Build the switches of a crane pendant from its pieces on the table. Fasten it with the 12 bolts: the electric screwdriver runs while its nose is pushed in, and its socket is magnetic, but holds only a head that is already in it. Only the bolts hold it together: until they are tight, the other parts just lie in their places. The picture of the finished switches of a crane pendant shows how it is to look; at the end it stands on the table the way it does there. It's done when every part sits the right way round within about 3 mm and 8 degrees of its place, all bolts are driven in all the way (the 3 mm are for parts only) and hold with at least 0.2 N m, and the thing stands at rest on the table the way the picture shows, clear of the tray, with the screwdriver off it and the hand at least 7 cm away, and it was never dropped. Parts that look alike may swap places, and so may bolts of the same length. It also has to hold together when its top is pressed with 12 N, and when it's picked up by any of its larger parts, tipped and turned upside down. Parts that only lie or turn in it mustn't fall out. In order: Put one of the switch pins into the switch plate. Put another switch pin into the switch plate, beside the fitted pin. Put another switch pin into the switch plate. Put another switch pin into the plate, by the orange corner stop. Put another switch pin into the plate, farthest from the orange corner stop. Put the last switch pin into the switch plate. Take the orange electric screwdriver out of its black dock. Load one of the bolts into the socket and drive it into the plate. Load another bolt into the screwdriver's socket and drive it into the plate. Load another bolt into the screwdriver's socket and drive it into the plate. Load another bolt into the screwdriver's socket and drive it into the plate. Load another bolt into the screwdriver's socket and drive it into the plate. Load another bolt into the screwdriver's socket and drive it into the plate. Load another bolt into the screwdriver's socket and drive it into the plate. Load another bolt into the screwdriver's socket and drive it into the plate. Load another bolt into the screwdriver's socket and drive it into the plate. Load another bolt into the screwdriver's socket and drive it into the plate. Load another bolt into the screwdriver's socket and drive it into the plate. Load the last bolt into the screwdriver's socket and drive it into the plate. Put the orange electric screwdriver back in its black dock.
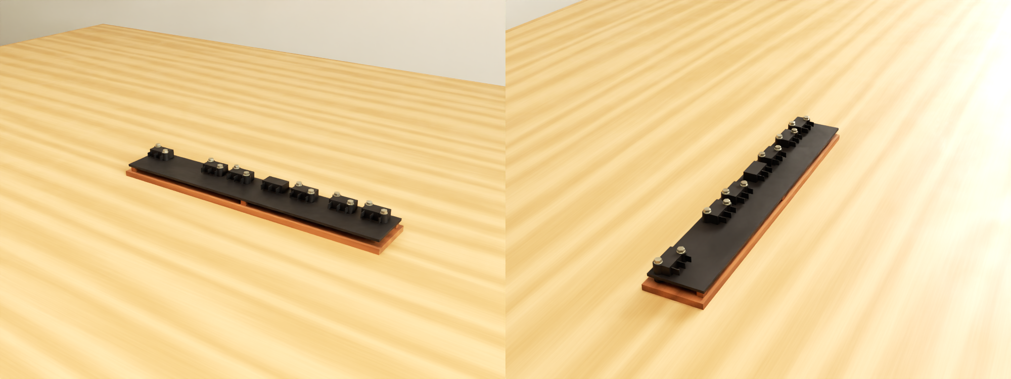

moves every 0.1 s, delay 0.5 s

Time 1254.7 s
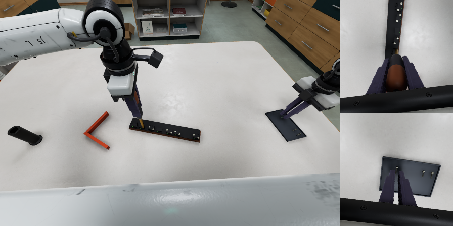C556 R633624330500600500524500403009e633549255 L472591314499600500505500400032e401529290

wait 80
R500501500500501500500
R500502500500502500500
R499504500500503500500
R499506501500504500500
R500507501500504500500
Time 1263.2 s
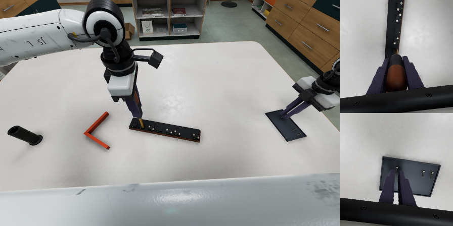C556 R633624330500600500524500403009e633549256 L472591314499600500505500400032e401529290

R500506500
R499506500500501500500
R499505500
R500503500
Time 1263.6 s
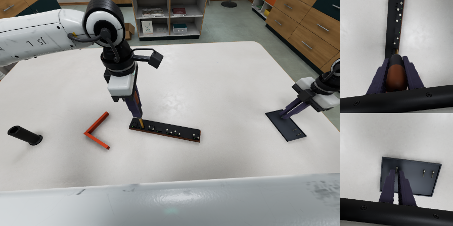C556 R632625330500600500521500402009e633549256 L472591314499600500505500400032e401529290

R501501500500500500491
hold
hold
hold
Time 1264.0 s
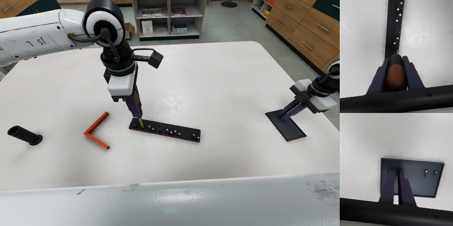C556 R632628330500600500518500402009e632550256 L472591314499600500505500400032e401529290

hold
hold
hold
hold
hold
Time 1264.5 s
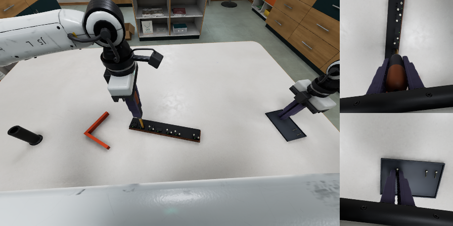C556 R632628330499600500517500402002e632550256 L472591314499600500505500400032e401529290

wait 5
R500500500
R500497500
R499492500
R499486500500499500500
R492486500501495501500
R480489499501489503500
R467493497501481505500
R455496495503474507500
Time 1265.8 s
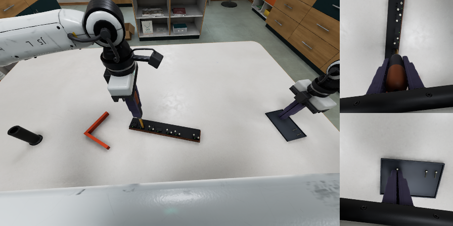C556 R632628330500600500517500402002e632550256 L472591314499600500505500400032e401529290

R447498494504471508500
R445497494505470509500
R446496495506470509500
R447497495507470508500
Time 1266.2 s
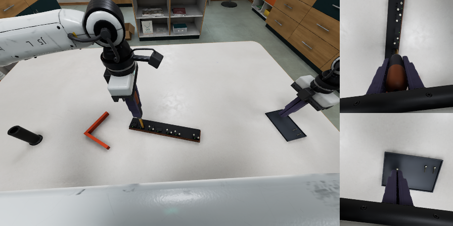C556 R628622330498600501526501403002e633548255 L472591314499600500505500400032e401529290

R447497495508470508500
R448497495509470508500
R447497496510471507500
R446497496511471507500e495507507
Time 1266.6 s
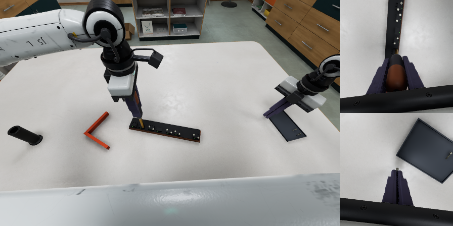C556 R606621328486599503563511423002e634548253 L472591314499600500505500400032e401529290

R446497496512471507500
R448498496513472507500
R448499495514472506500
R448498495515473506500
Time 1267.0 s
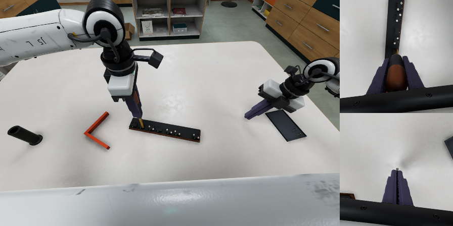C556 R583619325473596506588527461002e633550254 L472591314499600500505500400032e401529290

R448497494516473506500
R448495494517473506500
R448494494518474506500
R448495495518475506500
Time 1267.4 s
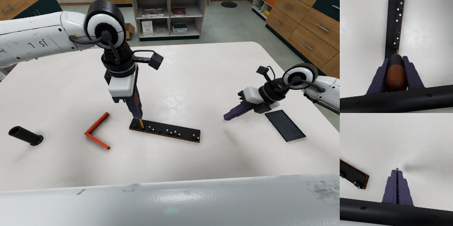C556 R559619324461592508592539508002e630555257 L472592314499600500505500400032e401530290

R447496495519476505500
R447496496520476505500
R449496497520477505500
R452499497520480504500e479514515
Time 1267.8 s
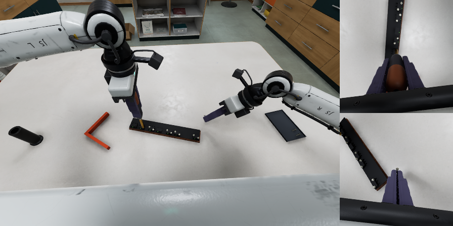C556 R539618322451586511578539549002e625562262 L472592314499600500505500400032e401529290

R460504497516485503500
R472509499509491502500
R482513501504496501500
R487515502502498501500
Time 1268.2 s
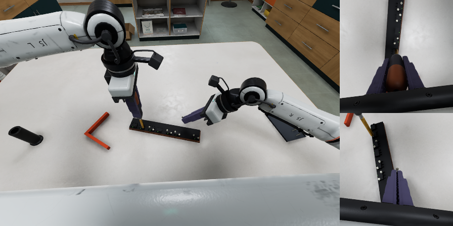C556 R513616319438578513545521587002e617571268 L472592314499600500505500400032e401529290

R492515502
R495512501
R497509500
R498507501
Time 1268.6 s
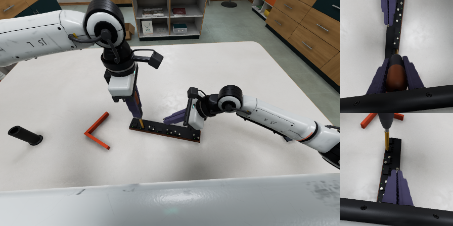C556 R496616318432572515523502597002e608576274 L472592314499600500505500400032e401529290

R499507501
R500507500
hold
hold
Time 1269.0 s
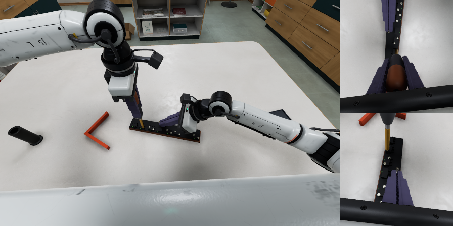C556 R491623319431571514521500598002e604580274 L472592314499600500505500400032e401529290

hold
hold
hold
hold
L500502500
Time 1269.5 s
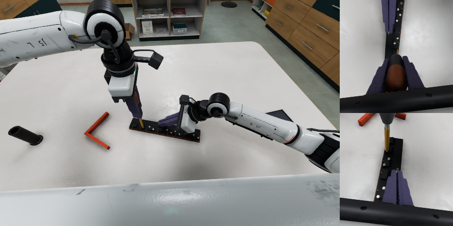C556 R490624319430570515521500598002e604580274 L472592314499600500505500400032e401529291

L500504500
L500505500
L500505500
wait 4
Le499507500
L500505501
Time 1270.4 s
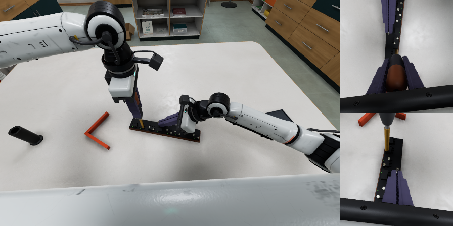C556 R490624319430570515521500598002e603580274 L472593314499600500505500400032e401530291

hold
L500505500
L500505500
hold
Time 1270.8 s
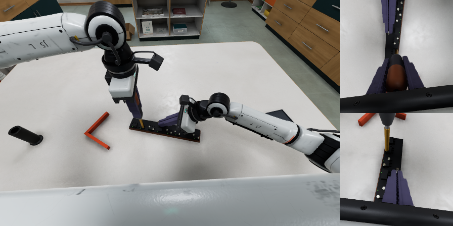C556 R490624319430570515521500598002e603580274 L472593314499600500505500400032e401530291

hold
L500505500
hold
L500505500
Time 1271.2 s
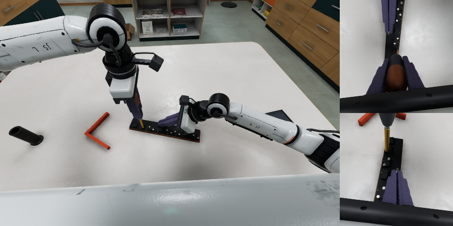C556 R490624319430570515521500598002e603580274 L472594314499600500505500400032e401532291

hold
L500505501
hold
L500505500
